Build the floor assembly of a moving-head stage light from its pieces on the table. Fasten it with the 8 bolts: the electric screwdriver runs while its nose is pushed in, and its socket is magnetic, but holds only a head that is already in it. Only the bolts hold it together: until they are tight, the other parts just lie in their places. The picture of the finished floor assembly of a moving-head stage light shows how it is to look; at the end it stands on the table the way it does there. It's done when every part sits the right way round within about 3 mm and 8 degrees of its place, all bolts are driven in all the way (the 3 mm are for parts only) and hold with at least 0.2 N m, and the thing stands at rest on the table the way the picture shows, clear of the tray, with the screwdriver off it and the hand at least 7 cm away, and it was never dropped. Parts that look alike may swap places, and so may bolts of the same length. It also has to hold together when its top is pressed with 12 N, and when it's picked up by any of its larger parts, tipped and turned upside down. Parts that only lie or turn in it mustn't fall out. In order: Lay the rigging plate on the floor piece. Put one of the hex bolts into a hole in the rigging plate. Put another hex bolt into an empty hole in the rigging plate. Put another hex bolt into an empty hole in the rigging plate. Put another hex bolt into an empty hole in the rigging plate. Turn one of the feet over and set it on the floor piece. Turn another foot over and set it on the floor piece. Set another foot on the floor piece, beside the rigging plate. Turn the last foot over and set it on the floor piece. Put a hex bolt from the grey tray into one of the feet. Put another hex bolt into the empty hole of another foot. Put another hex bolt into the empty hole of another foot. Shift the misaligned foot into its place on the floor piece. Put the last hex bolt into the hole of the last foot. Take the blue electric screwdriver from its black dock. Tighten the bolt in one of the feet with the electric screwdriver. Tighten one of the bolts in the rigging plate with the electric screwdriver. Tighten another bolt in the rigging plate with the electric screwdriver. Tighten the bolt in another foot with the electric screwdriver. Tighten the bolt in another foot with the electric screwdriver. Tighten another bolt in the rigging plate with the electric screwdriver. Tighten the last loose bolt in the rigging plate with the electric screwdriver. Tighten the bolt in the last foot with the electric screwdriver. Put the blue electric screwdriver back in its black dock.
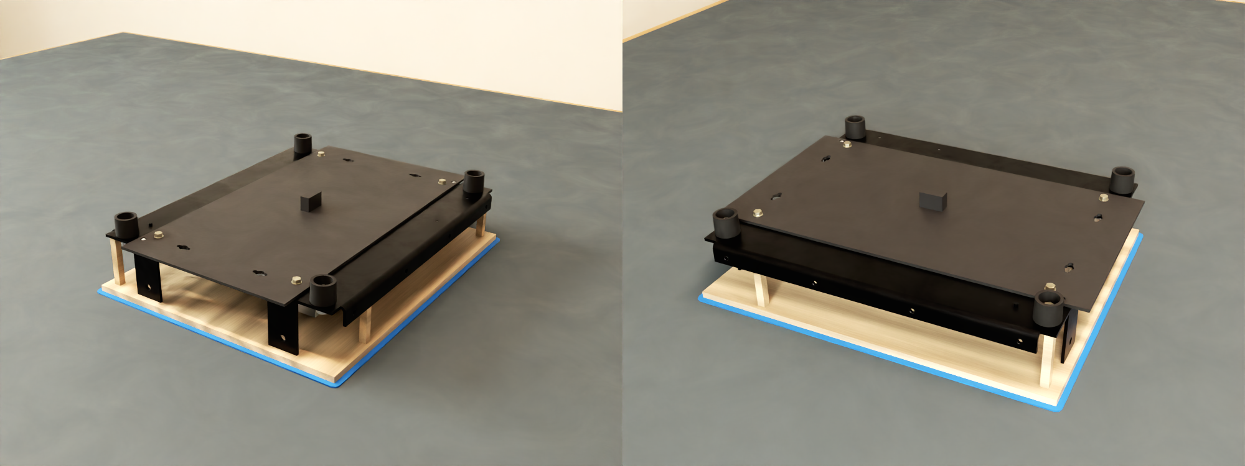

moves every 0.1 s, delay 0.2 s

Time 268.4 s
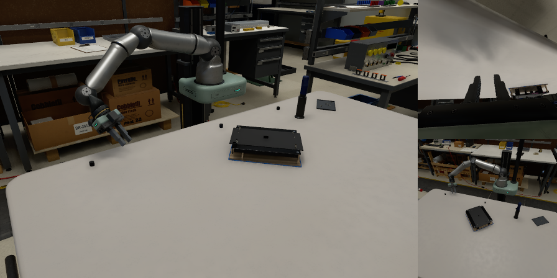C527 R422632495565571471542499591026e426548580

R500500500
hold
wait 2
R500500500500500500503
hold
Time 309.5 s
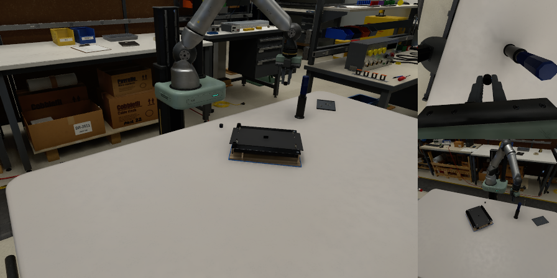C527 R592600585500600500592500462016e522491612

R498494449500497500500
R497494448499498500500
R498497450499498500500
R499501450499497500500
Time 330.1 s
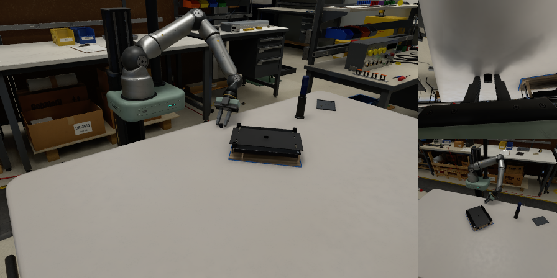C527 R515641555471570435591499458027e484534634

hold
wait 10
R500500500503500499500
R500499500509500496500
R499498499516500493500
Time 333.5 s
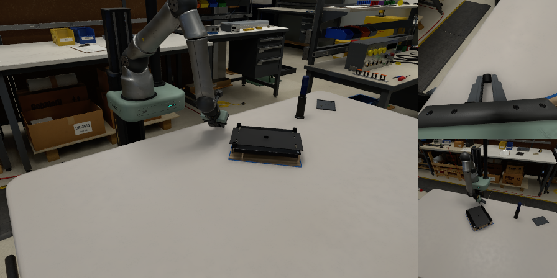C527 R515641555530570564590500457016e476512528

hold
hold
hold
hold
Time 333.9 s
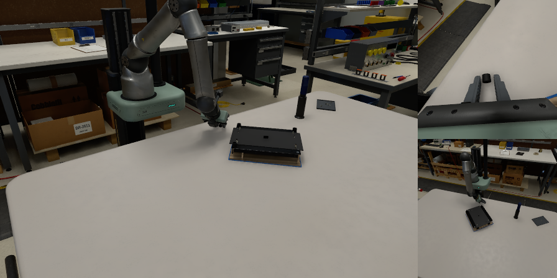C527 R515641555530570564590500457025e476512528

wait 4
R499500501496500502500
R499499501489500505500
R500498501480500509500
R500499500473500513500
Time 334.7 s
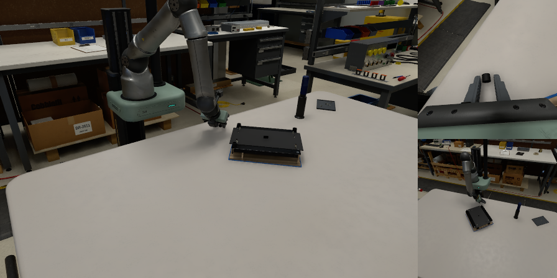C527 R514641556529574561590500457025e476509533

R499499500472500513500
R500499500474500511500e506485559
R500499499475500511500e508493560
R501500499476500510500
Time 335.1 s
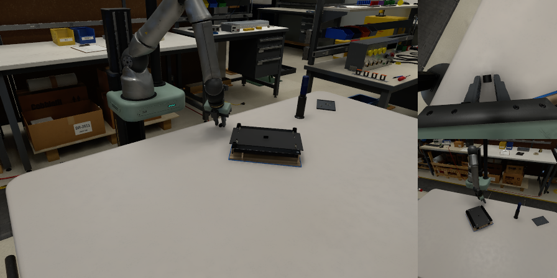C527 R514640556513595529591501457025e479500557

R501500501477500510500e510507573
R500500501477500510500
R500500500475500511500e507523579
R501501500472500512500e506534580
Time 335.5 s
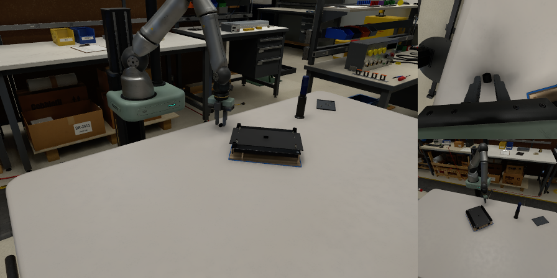C527 R514640556499600499591500458025e482500579

R501501499470500513500
R501500499470499513500
R501499500473499511500
R501500500480500509500
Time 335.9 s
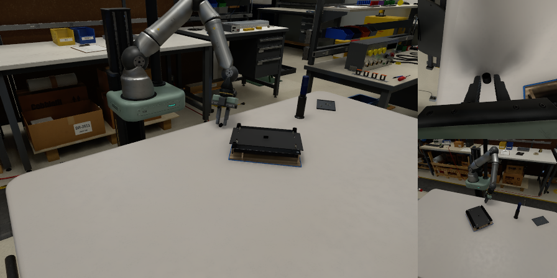C527 R515640556480588456591500458025e485520622

R500500500488500505500
R500500499494500502500
hold
hold
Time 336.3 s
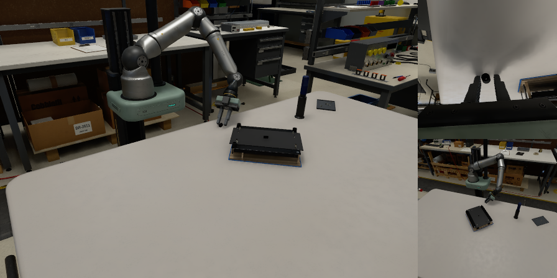C527 R515640556472572436591499458025e484533633

hold
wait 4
R500501502500498500500
R499502504500496500500
R499502503
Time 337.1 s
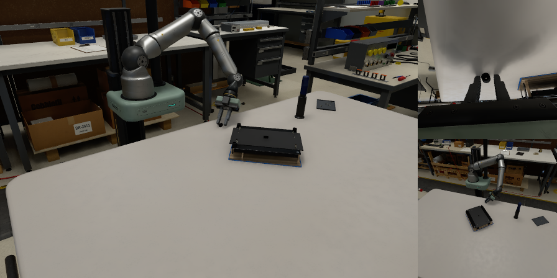C527 R515640556471570435591499459025e483534635

hold
R500500500500500500475
hold
hold
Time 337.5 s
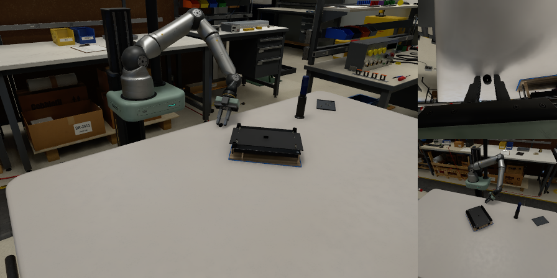C527 R515641557473570434592499462025e483534636

hold
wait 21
R500492500
R500481500
R502468497502501500500
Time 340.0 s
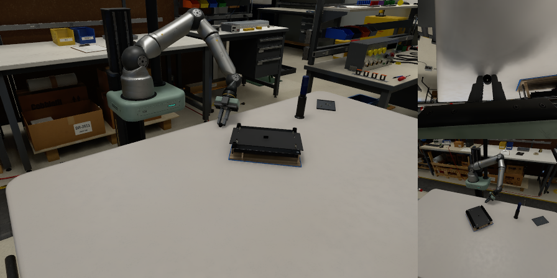C527 R515640557473570434592499462016e483534636

R505458492504501499500
R510459483508503497500
R517467475512505494500
R523477467516506493500
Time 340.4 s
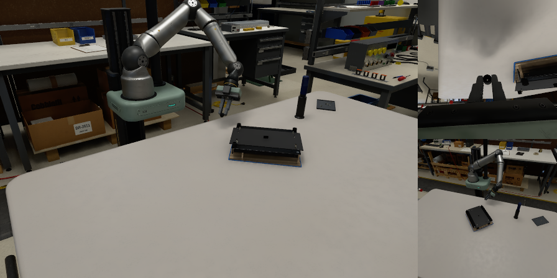C527 R517623553474576440592499460016e478518628

R525484464518506491500
R526489462518507490500
R527492463518507489500
R528494462519507488500
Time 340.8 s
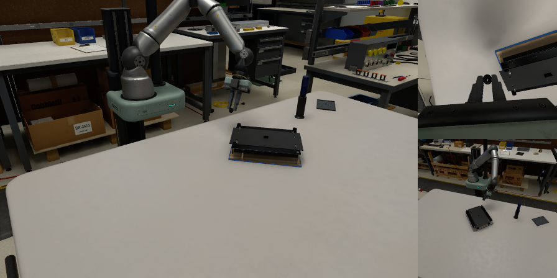C527 R526616540479589460588499452016e481508609

R529495461519507488500
R530495460518507487500
R530495461518507487500
R529495461517506486500
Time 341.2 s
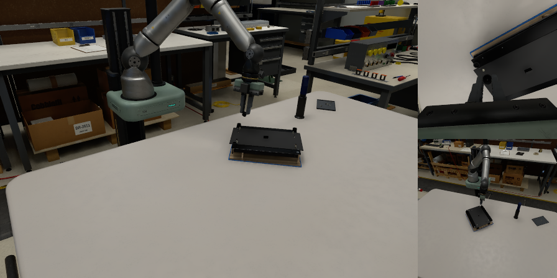C527 R539613523493599489581500442016e486504581

R530496460517507486500
R530497459517507485500
R531499459517507485500
R531500460516507484500
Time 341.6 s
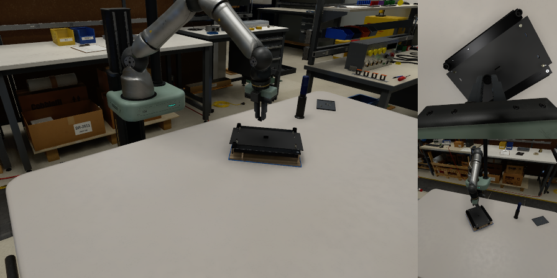C527 R553611502516597517574499433016e488511550

R532501461516507484500
R532504461515507483500
R531508460515507483500
R526517465513506485500
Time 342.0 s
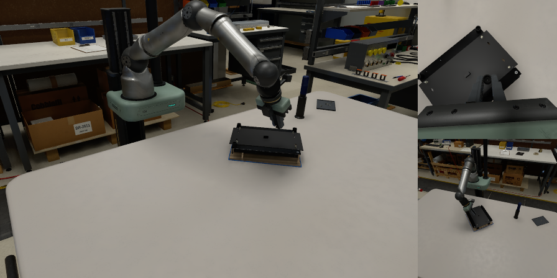C527 R565610486538586534567499426016e487522532

R519528473509505489500
R512530485505504493500
R506527495503502497500
R503518501
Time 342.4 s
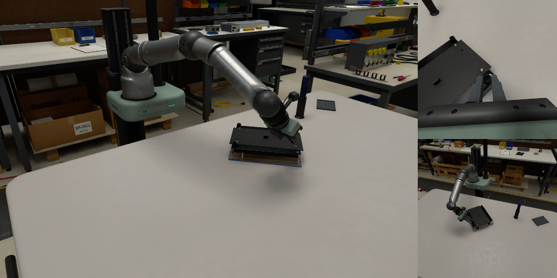C527 R574618472556571542561499421016e485545513

R501508502500500500500
hold
hold
hold
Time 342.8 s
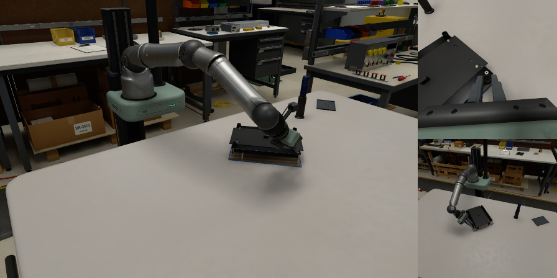C527 R575624471558569543560499420016e485552511

hold
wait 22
R505503504
R511506509
R512509510
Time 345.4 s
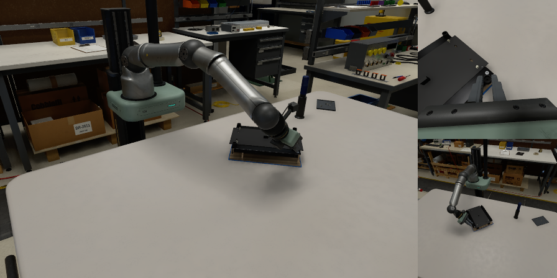C527 R575624471558569543560499420016e486552511

R510509508
R506506505e505506505
R502504502
hold
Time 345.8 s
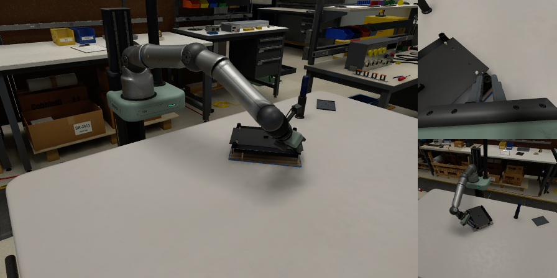C527 R579628475558569543560499420016e488555512

R499502499
hold
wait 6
R499503500500500500515
R499503500500500500508
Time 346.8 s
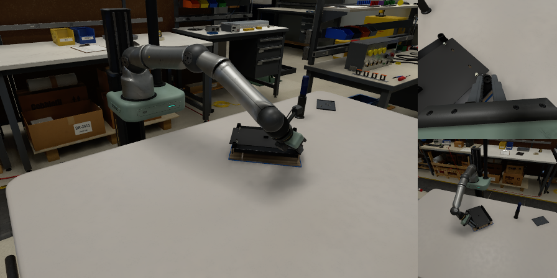C527 R580628476558569543560499420016e489556513

hold
hold
hold
hold
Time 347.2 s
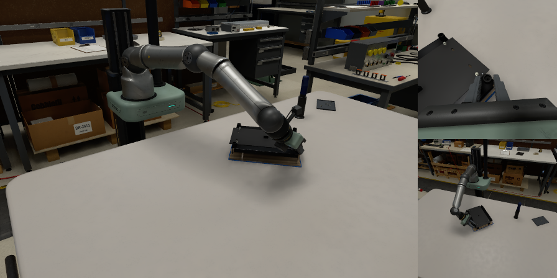C527 R580629476559569543560499420024e488556513

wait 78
R500501500
R498494501499497502500
R496485503498494503500
R490481509495484504500
R482484515492472506500
R478487517490466507500
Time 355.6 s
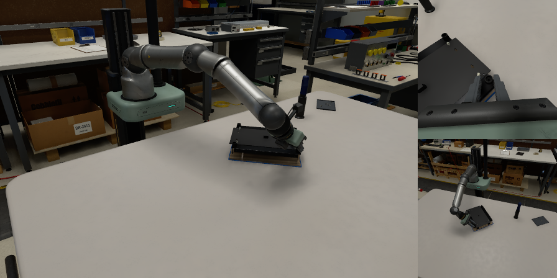C527 R579626476555571545563499423024e489555513

R476489517489464507500
R476489516489464505500
R477489516489464504503
R478487517489464502500
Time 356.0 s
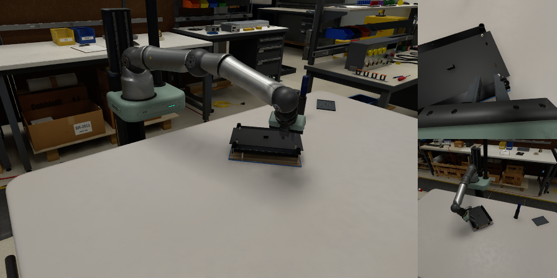C527 R569619484520583552594498467024e492562515

R479487516489464500494
R479486514490464499500
R479486513491463498500e506453537
R480487514491463496500
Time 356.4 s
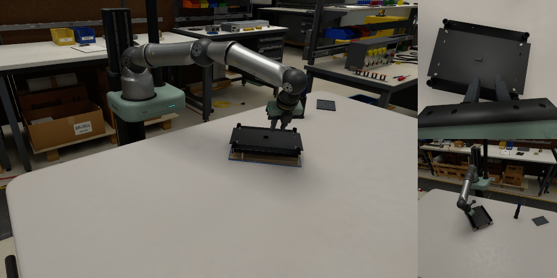C527 R561614490496590543599498514022e496550524

R481487514492463495500
R481487513493463495500
R483486513494463495497
R483486514496463494500
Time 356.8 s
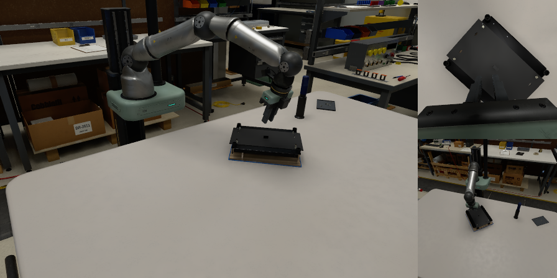C527 R551607497482596521571498570021e495524543

R483487514497463494500
R483486515498464494500
R484486516499464494500
R485486516500463494500e472472513
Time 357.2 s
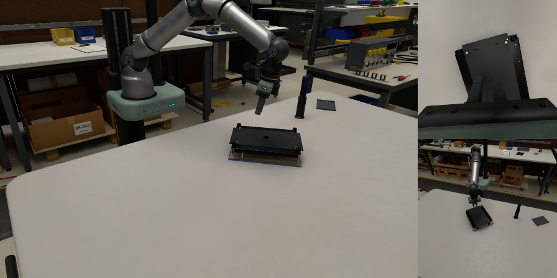C527 R545602503483598507529498596018e488511550

R486487516501463495496
R486487516501463496500
R484486515501463497500
R484487517502463497500
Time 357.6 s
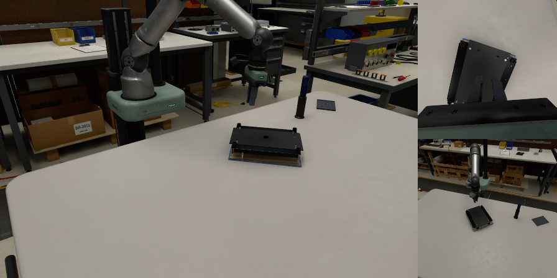C527 R537595511492600499466499594014e472495557

R484488518503463498500
R483487518502463499500
R483487518502463499503
R482488517502463499500
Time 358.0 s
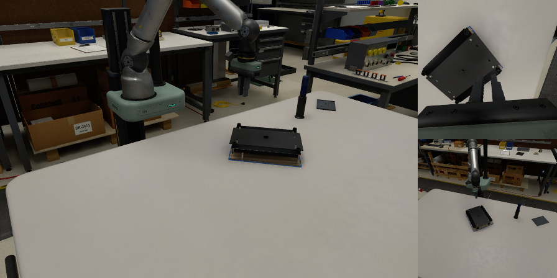C527 R531590517497600498425499566014e463489557

R483489516502464500495
R486491514501470500500
R489495510500477500500
R493498506500486500500
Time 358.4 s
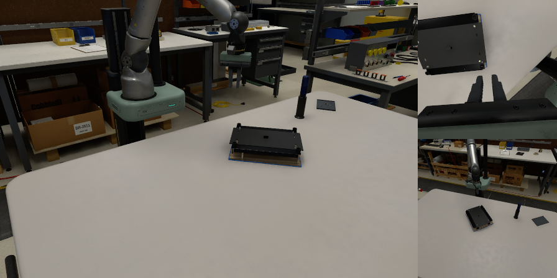C527 R523585525499600500401499515012e452483560

hold
hold
hold
hold
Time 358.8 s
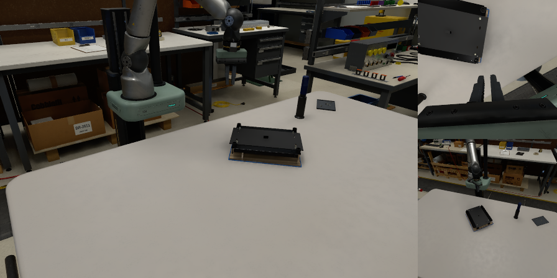C527 R520583528499600500400499492012e448482561

B500503500
B500508500
B500515500
B500522500
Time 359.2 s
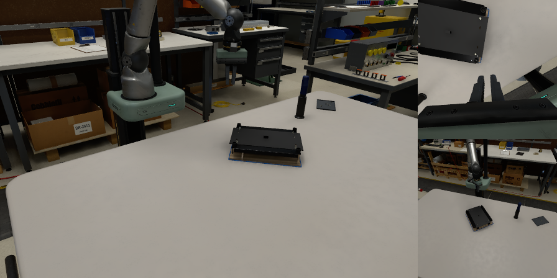C527 R520583528499600500400499493012e448482561

B500529500
B500535500
B500540500
B500545500
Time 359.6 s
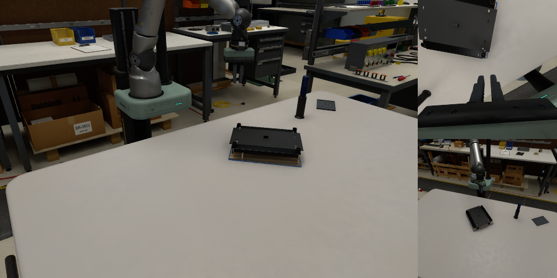C527 R531583535499600500400499493012e459482569

B500551500
B501555500
B501559500
B500563500
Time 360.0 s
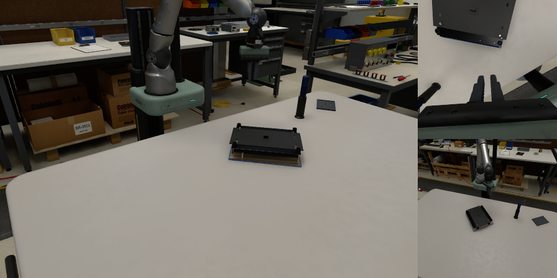C527 R546583546499600500400499493012e472482578

B500566500
B500568500
B501569500
B501570500
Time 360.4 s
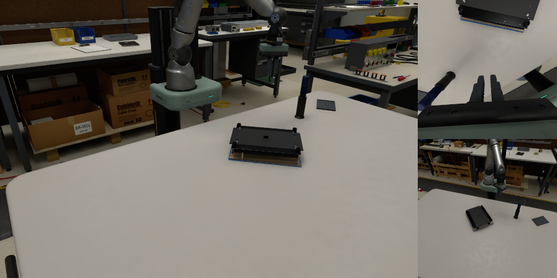C527 R570584563499600500400499493012e494482594

B500571500
B500571500
B500570500
B501568500
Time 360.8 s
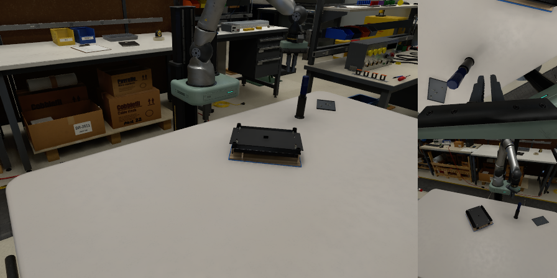C527 R599583583499600500400499493012e526482617

B501566500
B500564500
B500561500
B500556500
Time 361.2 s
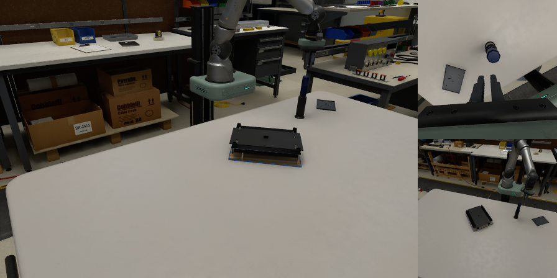C527 R620584598499600500400499493012e545482629

B501551500
B501546500
B500541500
B500536500
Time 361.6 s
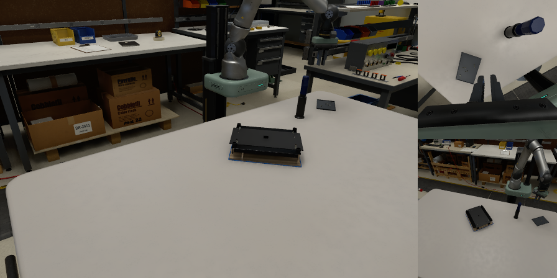C527 R640584612499600500400499493012e566482644

B500530500
B500523500
B500517500
B500510500
